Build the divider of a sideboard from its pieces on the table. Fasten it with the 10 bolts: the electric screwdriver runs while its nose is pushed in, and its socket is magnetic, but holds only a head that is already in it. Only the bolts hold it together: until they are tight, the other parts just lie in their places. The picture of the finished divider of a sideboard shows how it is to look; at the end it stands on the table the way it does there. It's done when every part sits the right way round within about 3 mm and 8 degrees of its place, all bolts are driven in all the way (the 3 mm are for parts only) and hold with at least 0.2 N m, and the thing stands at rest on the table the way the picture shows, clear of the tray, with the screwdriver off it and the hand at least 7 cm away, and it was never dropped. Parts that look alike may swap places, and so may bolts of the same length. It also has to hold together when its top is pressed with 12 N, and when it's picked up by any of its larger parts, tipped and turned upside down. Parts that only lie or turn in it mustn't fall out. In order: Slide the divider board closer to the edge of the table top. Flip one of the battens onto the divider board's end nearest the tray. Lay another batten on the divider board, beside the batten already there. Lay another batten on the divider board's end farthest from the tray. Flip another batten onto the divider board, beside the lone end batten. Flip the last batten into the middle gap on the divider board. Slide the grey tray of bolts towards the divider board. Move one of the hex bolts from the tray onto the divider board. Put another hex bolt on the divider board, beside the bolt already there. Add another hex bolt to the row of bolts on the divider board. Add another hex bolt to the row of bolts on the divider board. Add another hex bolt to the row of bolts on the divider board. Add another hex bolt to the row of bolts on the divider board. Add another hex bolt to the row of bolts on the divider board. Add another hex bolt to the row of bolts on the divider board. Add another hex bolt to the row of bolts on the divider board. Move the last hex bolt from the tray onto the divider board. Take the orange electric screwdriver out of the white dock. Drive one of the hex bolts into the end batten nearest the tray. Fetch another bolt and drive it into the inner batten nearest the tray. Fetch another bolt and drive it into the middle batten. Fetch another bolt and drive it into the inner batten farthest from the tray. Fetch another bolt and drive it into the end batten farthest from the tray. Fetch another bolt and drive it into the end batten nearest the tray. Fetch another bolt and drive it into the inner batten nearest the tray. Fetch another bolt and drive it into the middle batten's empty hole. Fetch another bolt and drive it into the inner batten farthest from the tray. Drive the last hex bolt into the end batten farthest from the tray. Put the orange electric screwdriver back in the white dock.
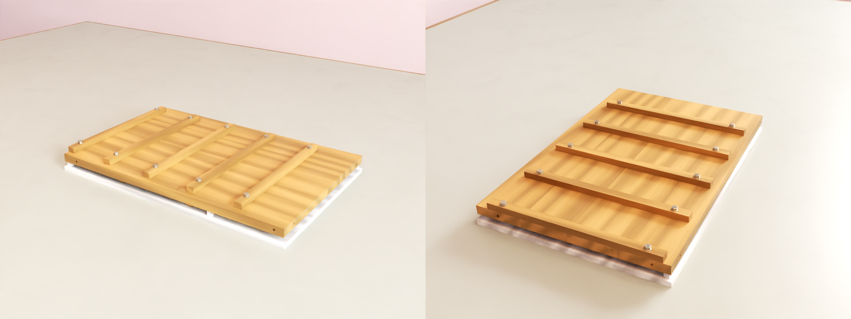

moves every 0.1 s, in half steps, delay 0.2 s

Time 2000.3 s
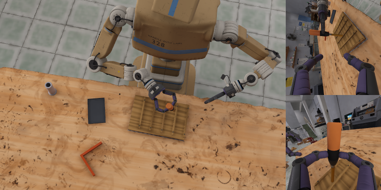C568 R547890386565507424427531440023t500480630i500519630e449902457 L592887394417544467533588534056t500537646i500464646e681883453

R479492499 L500492496471512479500
R481490498498502501500 L502492495473512478500
R483490497496502502500 L504494494473512478500
R483492497 L504494494475514477500e498482479
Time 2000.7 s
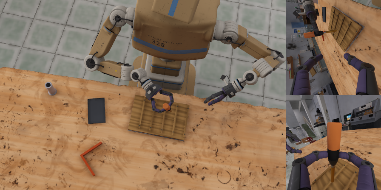C568 R543889386564507424426530440023t500480630i500519630e445900458 L593886392421550464549586512056t500537646i500464646e682877450

R481492498499500503500 L500494496475514477500e501474479
R479492499499502503500 L500492496475514477500e506462486
R479492499499502503500 L503494496475516477500
R481492498 L504494496475516477500
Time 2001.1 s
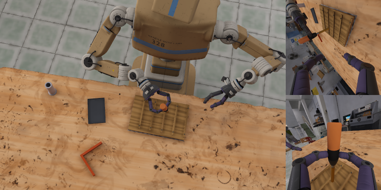C568 R539888385563507423424528441023t500480630i500519630e442898459 L594886390427556462564576490056t500537646i500464646e683872446

R481494498496500502500 L502494495475516477500e498478483
R483494502496500502500 L503494496475516477500
R482492505499502503500 L503494496477516476500e498476487
R481492503499502503500 L503494496478516478500e497472486
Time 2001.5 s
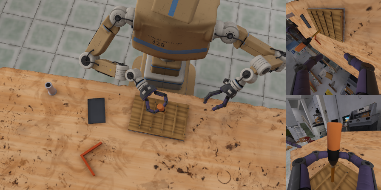C568 R535887384563507422424526441023t500480630i500519630e439896460 L595885388432561459573560469056t500537646i500464646e683866443

R482494500 L503494496478516478500e497474486
R482494500498500501500 L503496496479518477500e494480483
R481490498496502502500 L502492495478518475500e494478483
R481494498497502504500 L500494496477518476500e493478481
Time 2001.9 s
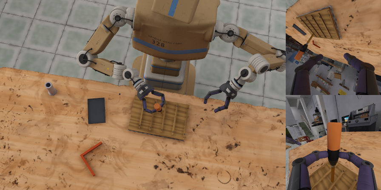C568 R531886384562508422423524441023t500480630i500519630e436895461 L596885387438565456577540450056t500537646i500464646e683860441

R481492498e486486498 L500494496479518477500e492482484
R481492498499502503500 L502494495479518477500e492480484
R484492499 L500494496479518477500e493478486
R489496501 L502496499487514484500
